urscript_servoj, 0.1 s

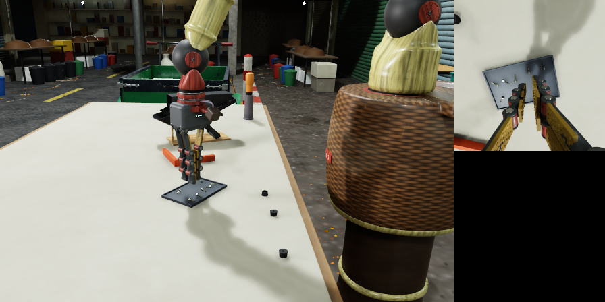R joints -14 32 31 92 -1 25 59, 568 139 58, 0 -1 -100, 70 72 0, 12. Torso joints 269. Base. Camera 467 990 400, 2 -95 -31, -100 -2 1
servoj([-0.2529, 0.5573, 0.5346, 1.6117, -0.0115, 0.4312, 1.0370])
rq_move(233)
set_torso([0.269])
set_base([0.000, 0.000, 0.0000])

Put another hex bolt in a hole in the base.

set_base([0.000, 0.000, -0.0001])
